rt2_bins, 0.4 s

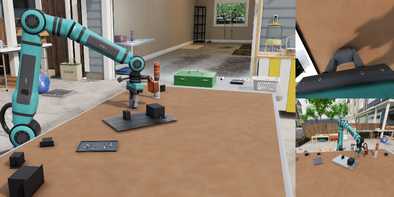R 610 205 22, -7 -7 -99, -71 71 0, 41. Camera 1116 -1372 475, -25 94 -25, 97 26 0

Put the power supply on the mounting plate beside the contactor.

0 135 106 155 128 128 128 183
